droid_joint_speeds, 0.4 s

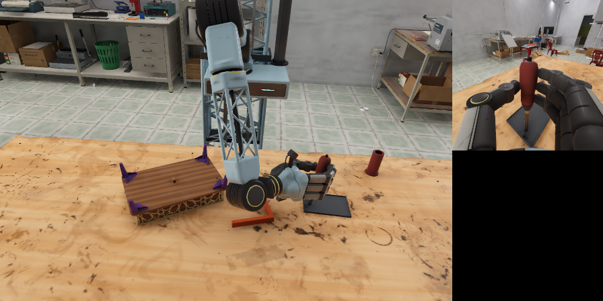R joints 4 63 13 90 51 89 -60, 609 296 137, -59 80 -13, 81 59 -1, 29, tips 0 -26 175, 30 26 177, 0 26 177, -30 24 177. Torso joints 483. Camera 1359 60 702, -83 -6 -56, -8 100 2

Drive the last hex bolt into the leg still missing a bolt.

[0.01, -0.04, 0.01, 0.02, 0.00, 0.01, 0.02, 0.90, 0.000, 0.000, 0.000, 0.000, 0.000, 0.000, 0.000, 0.000, 0.000, 0.000, 0.000, 0.000, 0.000]
